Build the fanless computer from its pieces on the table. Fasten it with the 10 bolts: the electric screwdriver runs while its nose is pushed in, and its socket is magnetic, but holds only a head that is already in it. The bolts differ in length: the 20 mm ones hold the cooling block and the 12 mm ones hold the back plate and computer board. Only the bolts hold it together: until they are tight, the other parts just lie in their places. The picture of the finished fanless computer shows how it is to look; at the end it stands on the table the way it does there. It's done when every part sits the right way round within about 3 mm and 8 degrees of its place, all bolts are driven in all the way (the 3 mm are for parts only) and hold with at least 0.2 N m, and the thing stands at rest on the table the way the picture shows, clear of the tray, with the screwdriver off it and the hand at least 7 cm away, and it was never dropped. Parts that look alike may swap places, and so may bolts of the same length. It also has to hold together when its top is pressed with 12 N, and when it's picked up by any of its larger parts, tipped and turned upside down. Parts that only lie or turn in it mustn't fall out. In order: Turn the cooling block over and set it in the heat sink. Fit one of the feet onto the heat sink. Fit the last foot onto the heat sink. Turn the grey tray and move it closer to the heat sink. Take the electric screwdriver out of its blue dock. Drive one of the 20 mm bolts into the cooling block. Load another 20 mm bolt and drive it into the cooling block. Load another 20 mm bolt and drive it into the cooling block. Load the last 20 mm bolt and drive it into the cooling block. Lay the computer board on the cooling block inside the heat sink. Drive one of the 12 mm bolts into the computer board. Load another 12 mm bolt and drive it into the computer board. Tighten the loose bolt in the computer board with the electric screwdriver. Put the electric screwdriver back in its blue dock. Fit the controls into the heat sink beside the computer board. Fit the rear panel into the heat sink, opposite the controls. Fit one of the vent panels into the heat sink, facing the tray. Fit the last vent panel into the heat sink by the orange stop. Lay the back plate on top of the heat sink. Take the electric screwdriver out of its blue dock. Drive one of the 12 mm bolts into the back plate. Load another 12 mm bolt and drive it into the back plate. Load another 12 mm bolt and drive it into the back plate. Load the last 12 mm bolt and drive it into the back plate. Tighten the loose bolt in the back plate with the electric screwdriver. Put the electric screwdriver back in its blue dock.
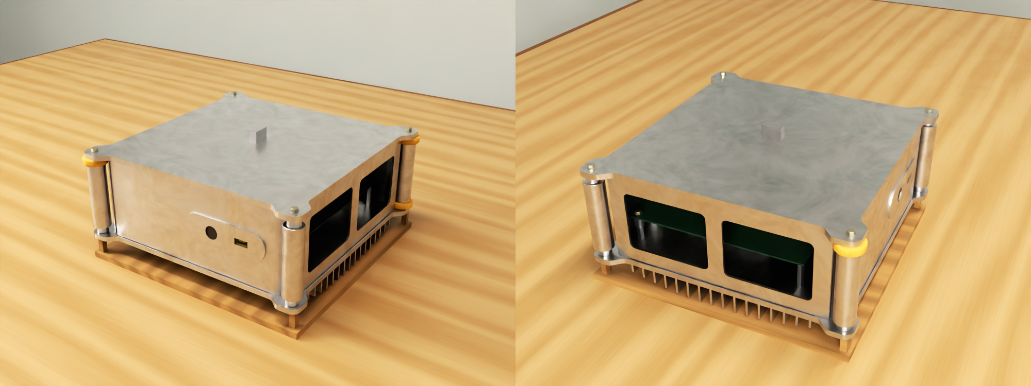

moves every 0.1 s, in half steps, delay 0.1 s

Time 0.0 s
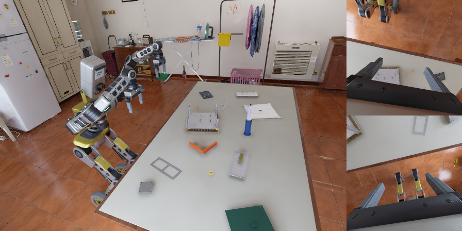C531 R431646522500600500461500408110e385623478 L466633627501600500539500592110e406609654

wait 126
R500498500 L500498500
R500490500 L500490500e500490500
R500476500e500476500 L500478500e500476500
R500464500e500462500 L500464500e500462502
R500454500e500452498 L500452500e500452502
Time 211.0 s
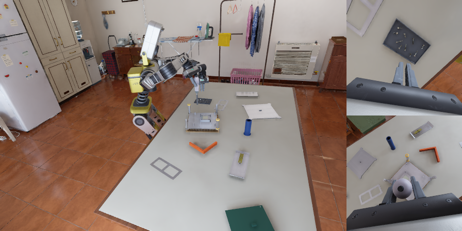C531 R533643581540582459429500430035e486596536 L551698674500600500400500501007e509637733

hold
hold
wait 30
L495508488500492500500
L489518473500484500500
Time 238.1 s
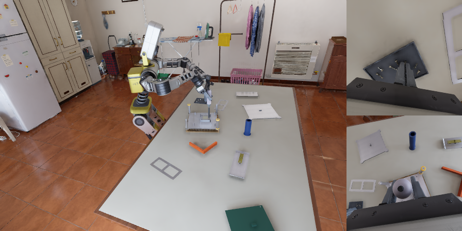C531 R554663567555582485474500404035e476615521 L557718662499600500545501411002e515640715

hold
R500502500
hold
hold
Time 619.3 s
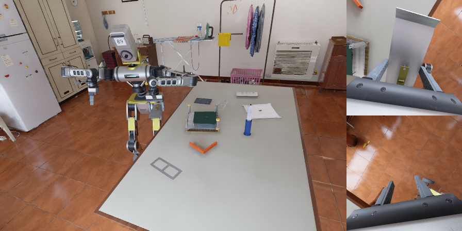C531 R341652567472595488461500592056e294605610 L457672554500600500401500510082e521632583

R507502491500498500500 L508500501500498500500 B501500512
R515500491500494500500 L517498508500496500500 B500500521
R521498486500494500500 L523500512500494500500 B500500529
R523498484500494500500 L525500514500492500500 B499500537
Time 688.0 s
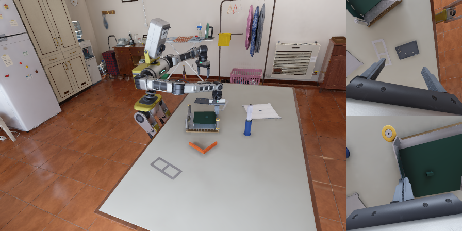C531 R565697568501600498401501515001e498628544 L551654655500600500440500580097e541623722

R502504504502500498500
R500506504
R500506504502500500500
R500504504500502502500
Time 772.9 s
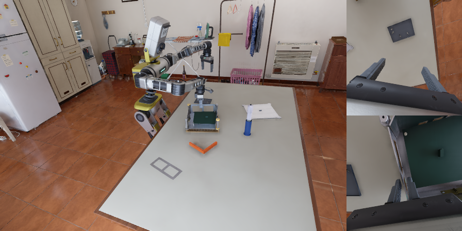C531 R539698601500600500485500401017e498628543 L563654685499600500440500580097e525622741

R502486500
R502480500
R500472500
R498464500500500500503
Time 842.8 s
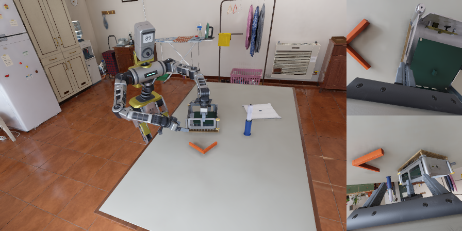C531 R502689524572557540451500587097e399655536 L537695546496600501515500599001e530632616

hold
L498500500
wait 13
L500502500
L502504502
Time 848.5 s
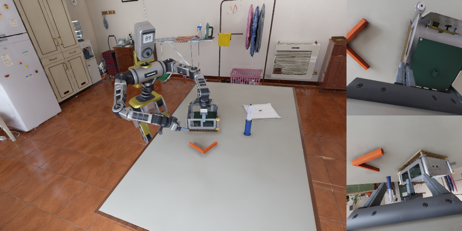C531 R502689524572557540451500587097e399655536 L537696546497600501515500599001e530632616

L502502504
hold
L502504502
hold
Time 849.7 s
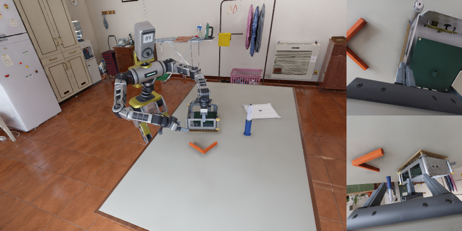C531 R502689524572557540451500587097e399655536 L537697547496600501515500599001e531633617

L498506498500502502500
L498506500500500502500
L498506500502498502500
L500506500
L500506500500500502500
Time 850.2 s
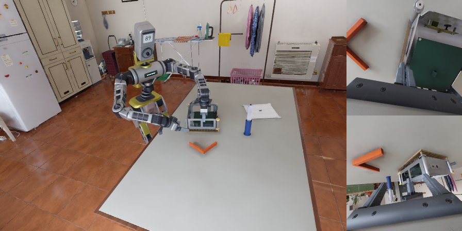C531 R502689524572557540451500587097e399655536 L537697547496600501515499599001e531633617

hold
hold
hold
hold
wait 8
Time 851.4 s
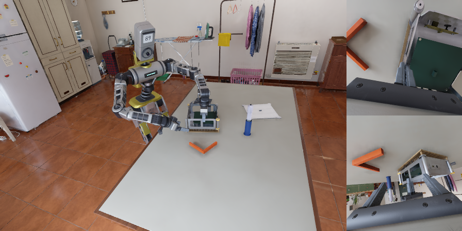C531 R502689524572557540451500587097e399655536 L537697547496600501515499599001e531633617

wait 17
L498504502500500500500
L498502502502500500500
hold
L500502500
hold
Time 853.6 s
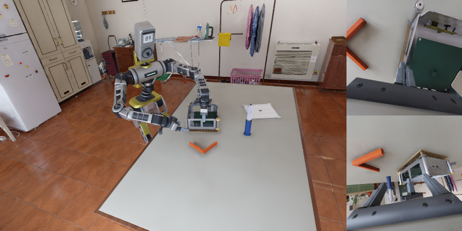C531 R502689524572557540451500587097e399655536 L537697547496600502515499599001e531633617

L502502500
L500502500498500500500
hold
hold
L500502500500500500515
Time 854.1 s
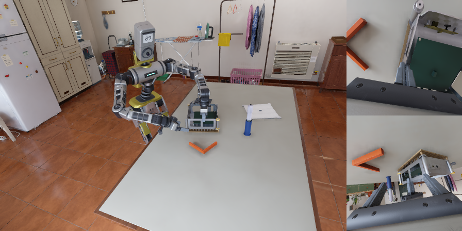C531 R502689524572557540451500587097e399655536 L537697547496600501515500599001e531633617

L500502500500500500505
hold
hold
L500498500500500500506
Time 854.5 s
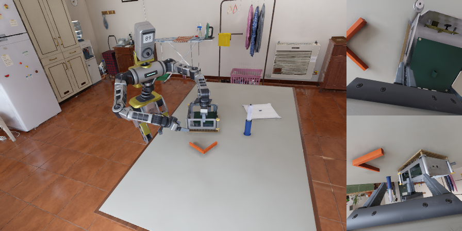C531 R502689524572557540451500587097e399655536 L537697547496600501515500599003e531633617

hold
hold
hold
hold
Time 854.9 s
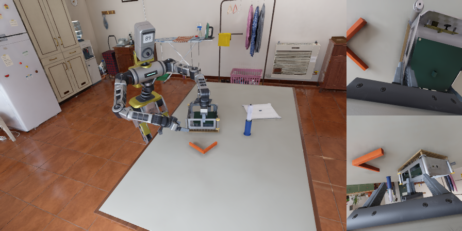C531 R502689524572557540451500587097e399655536 L537697547496600501515500599007e531633617

hold
L500500498500500500505
hold
hold
hold
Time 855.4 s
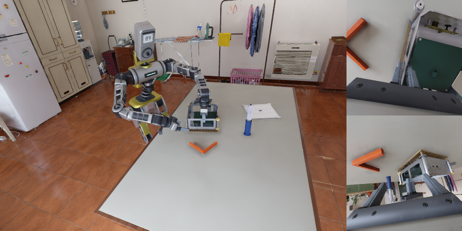C531 R502689524572557540451500587097e399655536 L537697547496600501515500599012e531633617

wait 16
L500500500500500500488
hold
hold
hold
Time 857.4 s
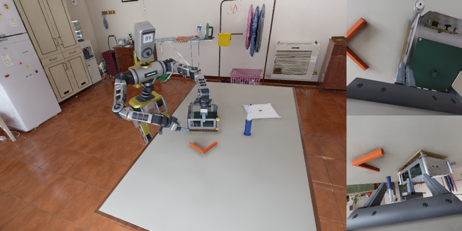C531 R502689524572557540451500587097e399655536 L537697547496600501515500599001e531633617

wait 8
L500500502
L498502502
L498502502
L498502502502500500500
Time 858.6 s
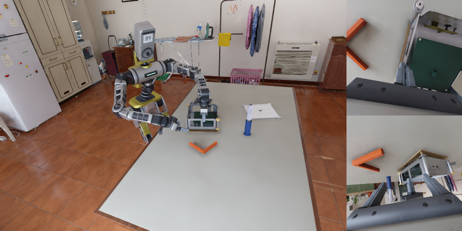C531 R502689524572557540451500587097e399655536 L537697547496600501515500599001e531633617

hold
L500502502
hold
L500502500498500500500
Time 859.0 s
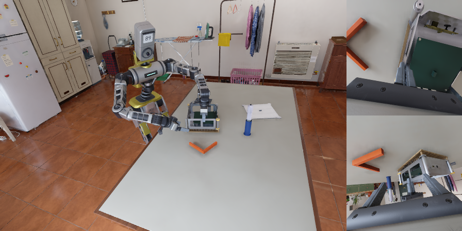C531 R502689524572557540451500587097e399655536 L537697547496600501515499599001e531633617

hold
hold
L500502500500500500515
L500502500500500500505
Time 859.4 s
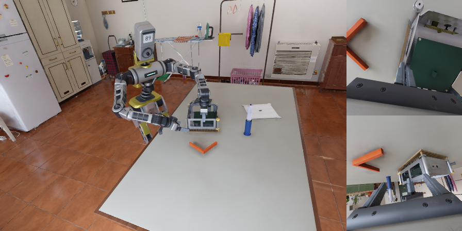C531 R502689524572557540451500587097e399655536 L537697547496600500515500599001e532633618

hold
hold
L500500500500500500506
hold
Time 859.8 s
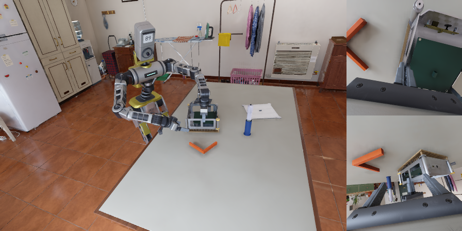C531 R502689524572557540451500587097e399655536 L537697547496600500515500599003e532633618

hold
hold
hold
hold
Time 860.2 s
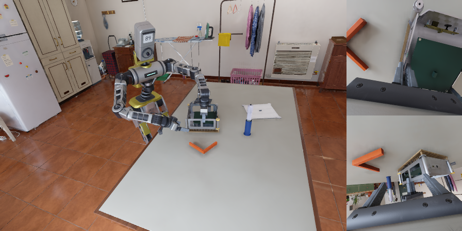C531 R502689524572557540451500587097e399655536 L537697547496600500515500599007e532633618

L500498500500500500505
hold
hold
hold
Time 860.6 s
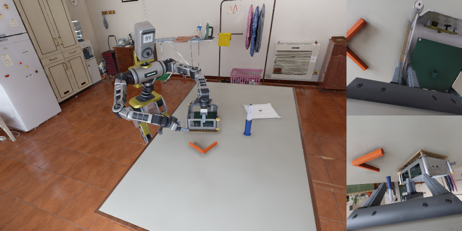C531 R502689524572557540451500587097e399655536 L537697547496600500515500599012e532633618

hold
hold
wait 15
L500500500500500500488
hold
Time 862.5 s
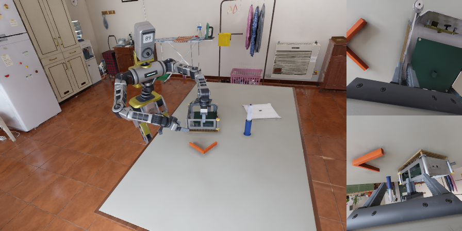C531 R502689524572557540451500587097e399655536 L537697547496600500515500599012e532633618

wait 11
L498500500
L498500502502500500500
L500500502
hold
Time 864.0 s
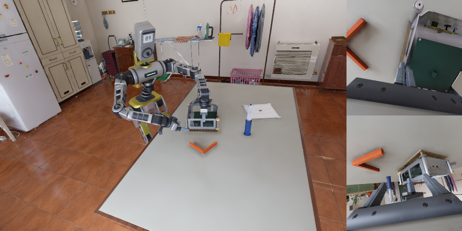C531 R502689524572557540451500587097e399655536 L537697547496600501515500599001e532633618

L502500500
L502500500500500500500
L500500500498500500500
hold
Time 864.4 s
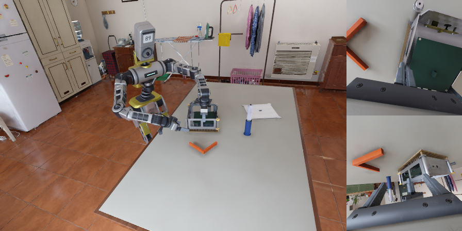C531 R502689524572557540451500587097e399655536 L538697547496600500515500599001e532633618

L500500500498500500514
L500500500500500500505
hold
hold
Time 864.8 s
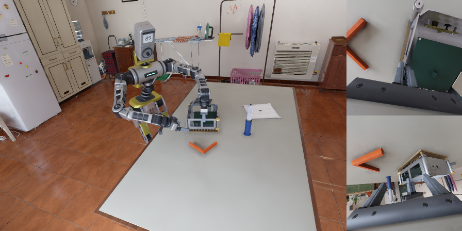C531 R502689524572557540451500587097e399655536 L538697547496600500515501599003e533633618

L500500500500500500506
hold
hold
hold
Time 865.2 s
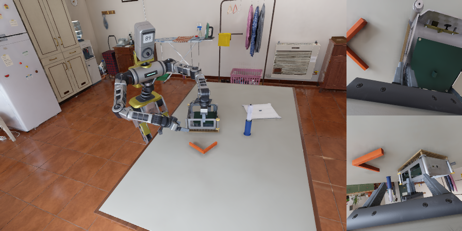C531 R502689524572557540451500587097e399655536 L537697547496600500515501599007e532633618

hold
hold
L500500500500500500505
hold
hold
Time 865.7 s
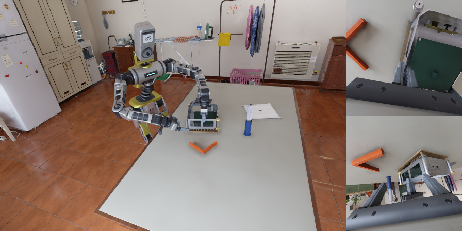C531 R502689524572557540451500587097e399655536 L537697547496600500515501599012e532633618

hold
hold
hold
hold
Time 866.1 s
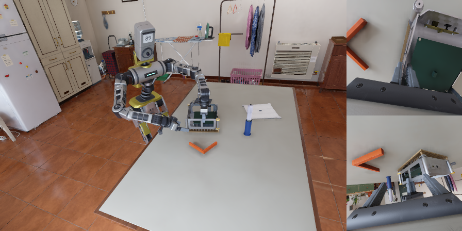C531 R502689524572557540451500587097e399655536 L537697547496600500515501599012e532633618

hold
hold
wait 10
L500500500500500500488
hold
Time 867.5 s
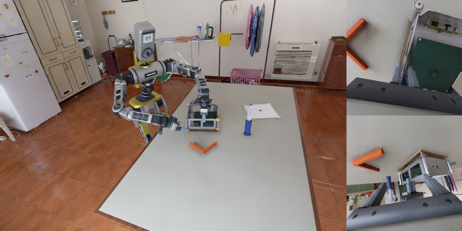C531 R502689524572557540451500587097e399655536 L537697547496600500515501599012e532633618

hold
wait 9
L500498500
L500496500
L500492500
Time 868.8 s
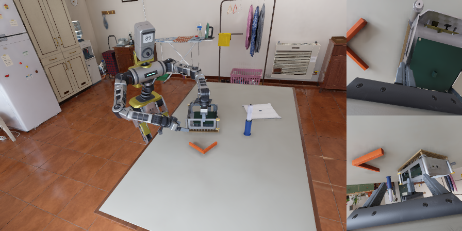C531 R502689524572557540451500587097e399655536 L537697547496600500515501599001e532633618

L500490500
L500492500
hold
hold
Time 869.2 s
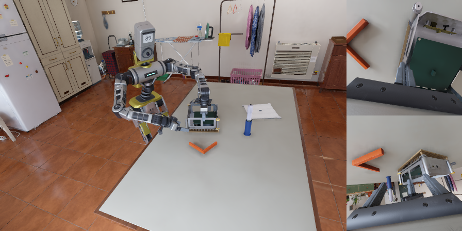C531 R502689524572557540451500587097e399655536 L537695547496600500515501599001e533632618

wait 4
L498502498
L498504496502500500500
L497506494
L500508496
L500506498
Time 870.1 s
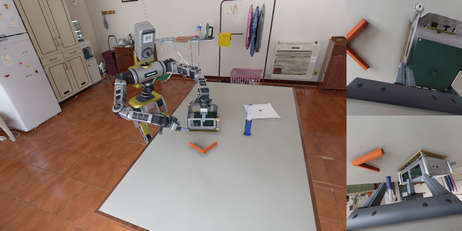C531 R502689524572557540451500587097e399655536 L537696546496600501515500599001e531633617

L502506500
hold
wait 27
L500504500
L502498500500500498500
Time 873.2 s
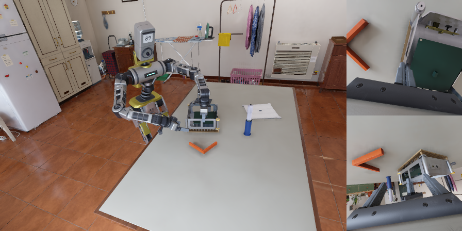C531 R502689524572557540451500587097e399655536 L537697546496600501515500599001e531633617

L502496500
L502498500500500498500
L500500502500500498500
L500502502
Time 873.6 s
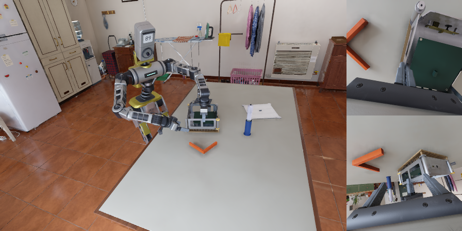C531 R502689524572557540451500587097e399655536 L537696546497600501515500599001e531633617

L500502502500502498500
hold
L500504502
L500504502
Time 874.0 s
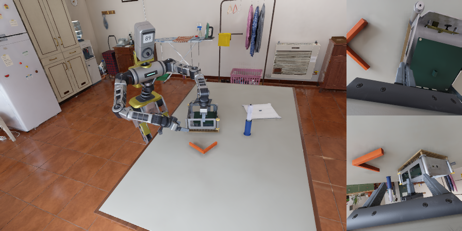C531 R502689524572557540451500587097e399655536 L537696546497600500516500599001e531632617

L500504502502500498500
L498504502
hold
L498506502502502500500
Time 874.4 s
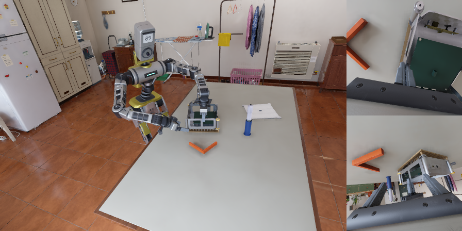C531 R502689524572557540451500587097e399655536 L537696547497600500515500599001e531632617

L496506502502500502500
L496508502
L494508501
L494508501502502502500
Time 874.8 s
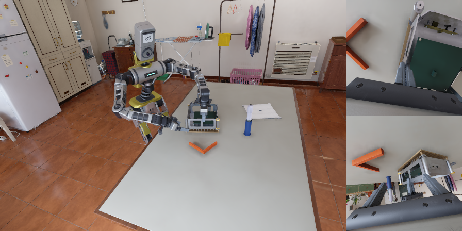C531 R502689524572557540451500587097e399655536 L537696547496600501515500599001e531633617

hold
L494508499500504502500
L494508499500502500500
L500506500
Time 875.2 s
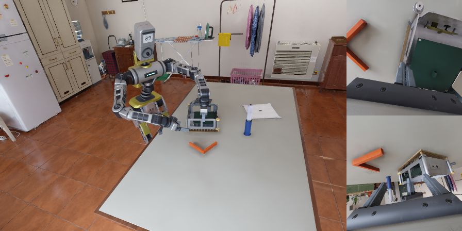C531 R502689524572557540451500587097e399655536 L537697547495600501516500599001e531633617

L500506500502498500500
L502506500500500500500
L502506498
hold
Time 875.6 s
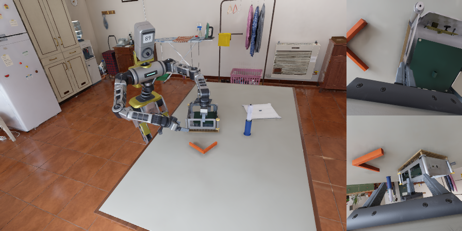C531 R502689524572557540451500587097e399655536 L537697547495600501515500599001e531633617

hold
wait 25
L502502498
L502496496498502498500
L502494496
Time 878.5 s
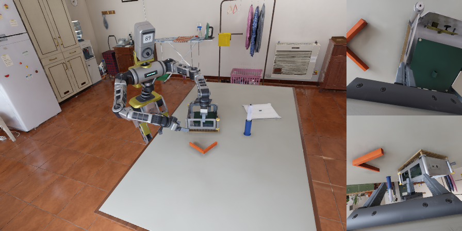C531 R502689524572557540451500587097e399655536 L537697546495600501515499599001e530633616

L502496496
L500500500500500498500
L500502502500500498500
hold
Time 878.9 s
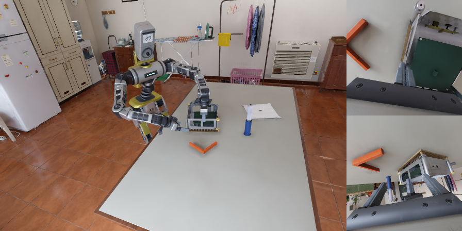C531 R502689524572557540451500587097e399655536 L537696546496600501516500599001e531633617

hold
L500502502
hold
hold
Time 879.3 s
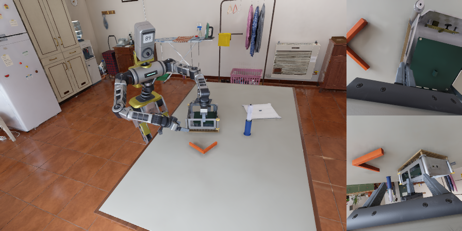C531 R502689524572557540451500587097e399655536 L538696546497600501516500599001e531633617

L498500500502502500500
L496502500
L496502502500500500500
L496504502500498502500
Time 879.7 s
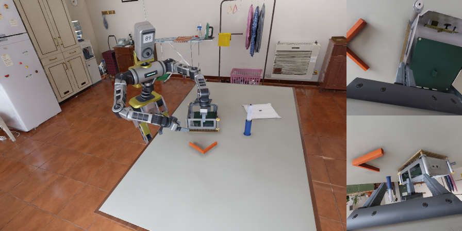C531 R502689524572557540451500587097e399655536 L537697546497600501517499599001e531633617

L496506500
L494506499500500502500
L494506501500500502500
L494506501500502504500
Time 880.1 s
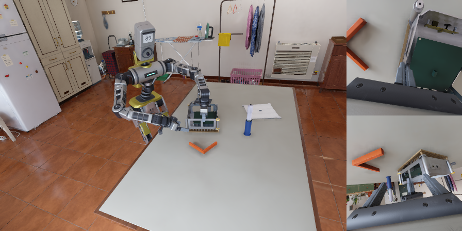C531 R502689524572557540451500587097e400655536 L537697547496600501516499599001e531633617

L496506498
L496504498
L496504500500498502500
L498504500
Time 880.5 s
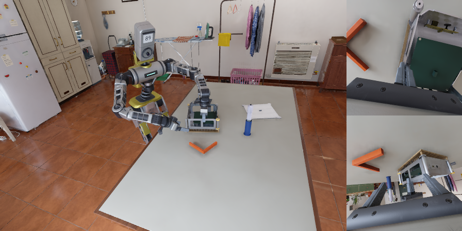C531 R502689524572557540451500587097e399655536 L537697547496600501516499599001e531633617

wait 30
L500504500
hold
L498502500500500500500
L498500502502500500500
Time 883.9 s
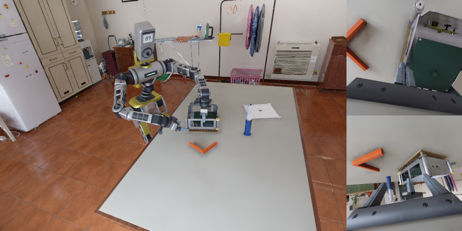C531 R502689524572557540451500587097e399655536 L537697547496600501515500599001e531633617

hold
L500500502502500500500
L502500502
L502500500500500500500
L500500500498500500500
